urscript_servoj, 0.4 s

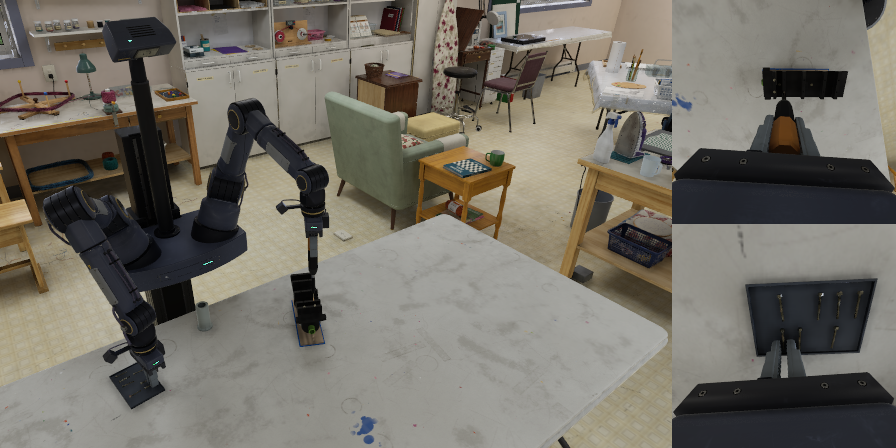R joints 9 53 -2 101 -41 29 -73, 464 -244 18, 0 0 -100, -99 -16 0, 8. L joints -26 36 -39 77 1 71 53, 533 249 301, 0 0 -100, -86 50 0, 28. Torso joints 548. Base. Camera 1550 -423 1081, -70 52 -50, 59 81 1
servoj([0.1577, 0.9263, -0.0263, 1.7563, -0.7206, 0.5073, -1.2671]) # right
rq_move(237) # right
servoj([-0.4547, 0.6209, -0.6726, 1.3502, 0.0260, 1.2354, 0.9264]) # left
rq_move(190) # left
set_torso([0.548])
set_base([0.000, 0.000, 0.0000])

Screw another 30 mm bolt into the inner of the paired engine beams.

servoj([0.1588, 0.9350, -0.0288, 1.7522, -0.7228, 0.5014, -1.2657]) # right
rq_move(234) # right
servoj([-0.4496, 0.6254, -0.6709, 1.3528, 0.0279, 1.2279, 0.9237]) # left
rq_move(255) # left
